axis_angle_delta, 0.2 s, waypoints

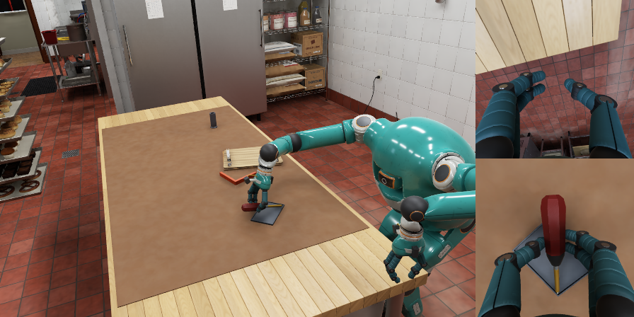R 659 -155 809, 30 4 -95, 13 -99 0, 24, tips 0 -21 145, 12 21 146, -12 21 147. L 411 399 831, 0 0 -100, -96 27 0, 29, tips 0 24 145, 12 -22 146, -12 -23 146. Base. Camera 1092 1041 1669, -26 -85 -45, -94 33 -7

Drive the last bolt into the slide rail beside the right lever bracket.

right position: -0.2 0.9 0.1; rotation: 0.00 0.00 1.00 4.5; gripper: 0.9; thumb: 0.0 2.3 -1.1; index: 0.0 -1.9 -0.8; middle: 0.0 -1.9 -0.7
left position: 0.0 0.0 0.0; thumb: 0.0 0.0 0.0; index: 0.0 -0.1 0.0; middle: 0.0 0.0 0.0
